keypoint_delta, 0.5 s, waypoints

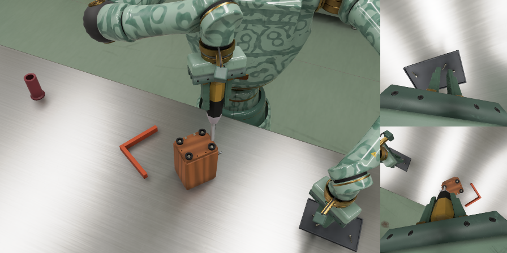R 58 608 564, 3 99 -13, -97 0 -25, 33. L 346 902 424, 0 100 0, -55 1 84, 16. Base. Camera 933, 0 78 63, 100 0 0

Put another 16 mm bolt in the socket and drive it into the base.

R500499500468499492532500509 L499515499500500499500500499 B500500500
